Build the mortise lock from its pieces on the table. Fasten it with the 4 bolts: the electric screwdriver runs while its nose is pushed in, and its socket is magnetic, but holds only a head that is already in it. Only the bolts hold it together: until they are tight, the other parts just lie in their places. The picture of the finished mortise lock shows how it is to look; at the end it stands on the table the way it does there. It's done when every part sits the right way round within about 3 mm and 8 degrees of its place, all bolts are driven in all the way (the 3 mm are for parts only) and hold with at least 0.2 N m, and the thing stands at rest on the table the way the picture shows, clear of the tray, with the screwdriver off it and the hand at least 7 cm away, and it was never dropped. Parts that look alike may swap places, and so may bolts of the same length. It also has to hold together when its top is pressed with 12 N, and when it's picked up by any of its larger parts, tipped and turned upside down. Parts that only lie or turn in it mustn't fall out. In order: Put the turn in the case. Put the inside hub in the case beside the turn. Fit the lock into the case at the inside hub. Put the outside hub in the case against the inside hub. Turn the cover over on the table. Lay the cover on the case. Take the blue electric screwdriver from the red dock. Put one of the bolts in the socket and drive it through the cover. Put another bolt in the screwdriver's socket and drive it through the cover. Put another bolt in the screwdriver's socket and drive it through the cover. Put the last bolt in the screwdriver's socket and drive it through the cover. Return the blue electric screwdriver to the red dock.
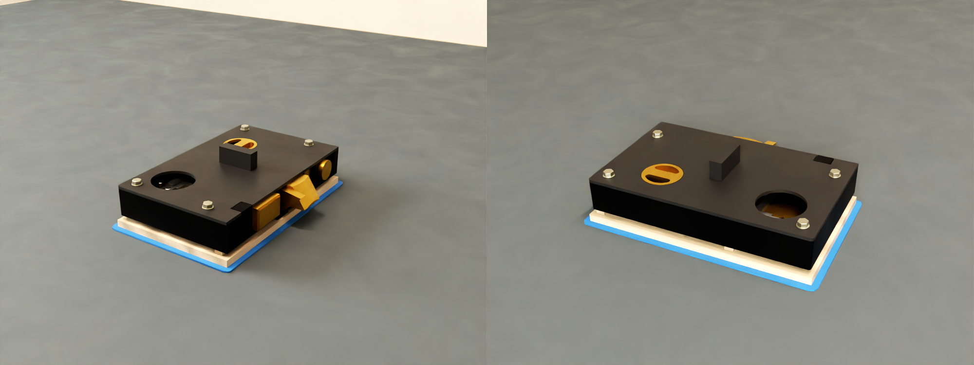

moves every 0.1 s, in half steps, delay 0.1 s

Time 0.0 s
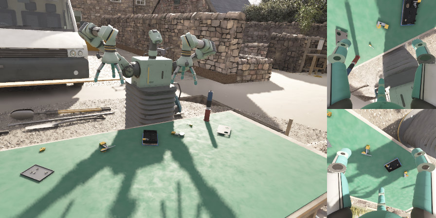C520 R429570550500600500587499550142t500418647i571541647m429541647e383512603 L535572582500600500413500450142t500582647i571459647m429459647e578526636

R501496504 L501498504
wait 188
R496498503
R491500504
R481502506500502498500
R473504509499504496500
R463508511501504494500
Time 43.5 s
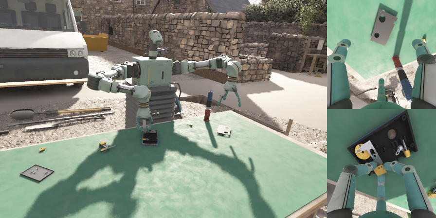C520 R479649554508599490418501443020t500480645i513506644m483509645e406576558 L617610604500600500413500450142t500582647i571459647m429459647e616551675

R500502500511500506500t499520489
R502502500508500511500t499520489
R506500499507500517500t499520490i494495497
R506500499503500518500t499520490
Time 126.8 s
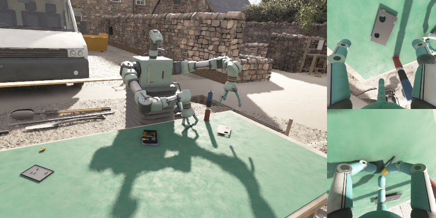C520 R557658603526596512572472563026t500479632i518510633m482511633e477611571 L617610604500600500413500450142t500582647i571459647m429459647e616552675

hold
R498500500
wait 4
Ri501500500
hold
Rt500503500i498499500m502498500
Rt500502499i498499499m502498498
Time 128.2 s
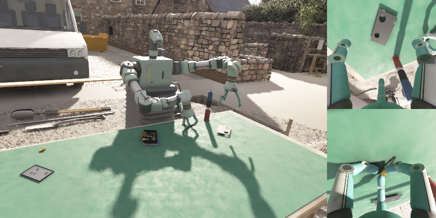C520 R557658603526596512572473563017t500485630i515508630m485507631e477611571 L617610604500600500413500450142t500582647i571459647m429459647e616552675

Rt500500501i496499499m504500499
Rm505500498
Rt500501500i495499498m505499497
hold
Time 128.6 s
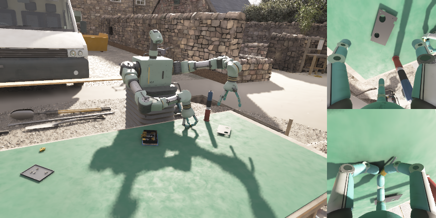C520 R557658603526596512572472564016t500485630i515507631m485506631e477611571 L617610604500600500413500450142t500582647i571459647m429459647e616552675

hold
hold
hold
hold
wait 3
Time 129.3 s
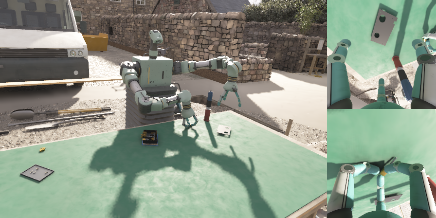C520 R557658603526596512572472564016t500486630i515507631m485506631e477611571 L617610604500600500413500450142t500582647i571459647m429459647e616552675

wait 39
Rt500499501i497500499m504501499
Rt500499500i496499498m505500498
Ri495499498
Rt500500499m506499497
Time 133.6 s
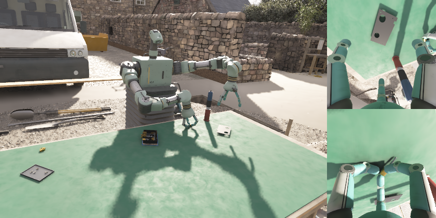C520 R557658603526596512572472564016t500485630i515507631m485506631e477611571 L617610604500600500413500450142t500582647i571459647m429459647e616552675

Rt500501500
hold
hold
hold
hold
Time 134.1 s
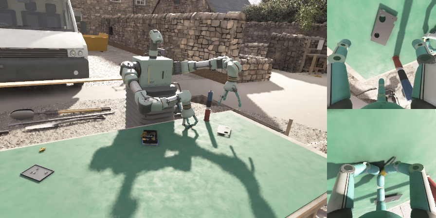C520 R557658603526596512572472564015t500486630i515507631m485506631e477611571 L617610604500600500413500450142t500582647i571459647m429459647e616552675

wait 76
R498494500
R498488500
R498478500
R496466501500498500500i495499497
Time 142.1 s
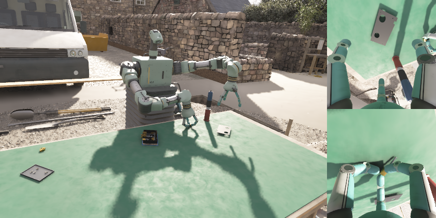C520 R557657603526596512572473564015t500486630i515507631m485506631e477610571 L617610604500600500413500450142t500582647i571459647m429459647e616552675

R494454499500494498500
R484448491496480499500
R472446479493460497500
R455450466489436496500
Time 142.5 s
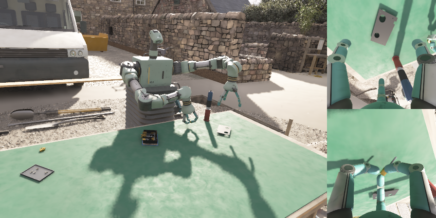C520 R555649602525596513565473571015t500486630i515507631m485506631e476604568 L617610604500600500413500450142t500582647i571459647m429459647e616552675

R443456456486414492500
R431460448484400491500
R427462445484392491500
R424464443484388489500
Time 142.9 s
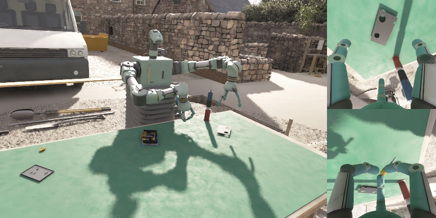C520 R545642593521596517516479596015t500486630i515507631m485506631e466594560 L617610604500600500413500450142t500582647i571459647m429459647e616552675

R424468443485386486500
R424474441487388484500
R423480439487388484500
R421486439488388482500
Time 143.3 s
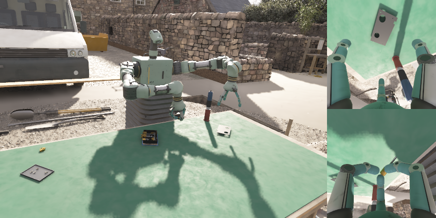C520 R532638583517596522451489586015t500486630i515507631m485506631e453584555 L617610604500600500413500450142t500582647i571459647m429459647e616552675

R424492441490386481500
R424494443492386479500
R426496443492388479500
R424494443494388477500
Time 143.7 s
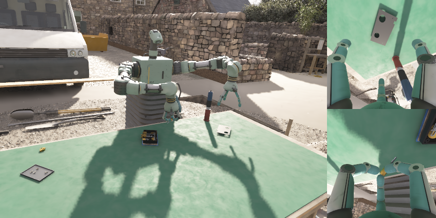C520 R519637572512596526407502536015t500486630i515507631m485506631e441578553 L617610604500600500413500450142t500582647i571459647m429459647e616552675

R424494441496388476500
R424496441497388474500
R426502441497388474500
R426510443499388472500
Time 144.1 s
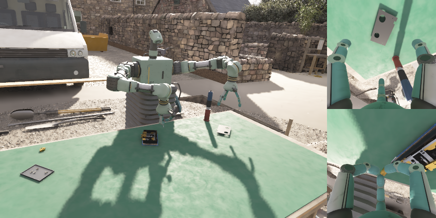C520 R506637562507595531406517471015t500486630i515507631m485506631e432573553 L617610604500600500413500450142t500582647i571459647m429459647e616552675

R424516441501388471500
R422520441502388469500
R424524441504390469500
R427526447504394469500
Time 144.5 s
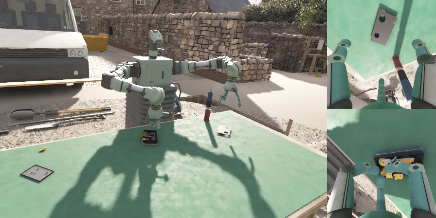C520 R493640551502594535448531420015t500486630i515507631m485506631e425572553 L617610604500600500413500450142t500582647i571459647m429459647e616552675

R434528449504400469500
R443526458505416473500
R458526469504438479500
R474522482502460487500
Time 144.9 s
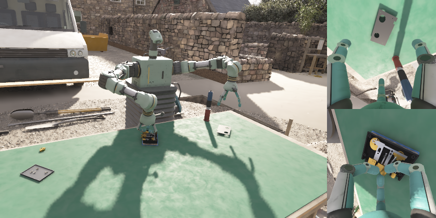C520 R483645543499592538500538408015t500486630i515507631m485506631e423573554 L617610604500600500413500450142t500582647i571459647m429459647e616552675

R487520494501480494500
R496514499
R498510502
R498506502
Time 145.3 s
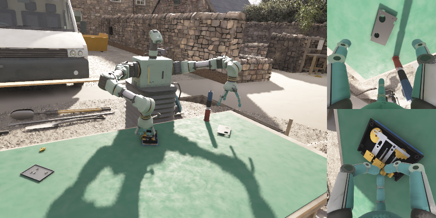C520 R481649542498592539509539408015t500486630i515507631m485506631e423574554 L617610604500600500413500450142t500582647i571459647m429459647e616552675

R498502502
hold
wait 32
R498500502
R498504502500498502500
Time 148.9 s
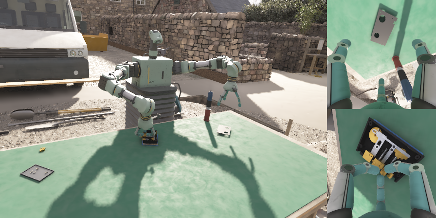C520 R481649542498592539509539408015t500486630i515507631m485506631e423575554 L617610604500600500413500450142t500582647i571459647m429459647e616552675

R498506502
R498508502501498504500
R498506502502500502500
R496506503506500497500
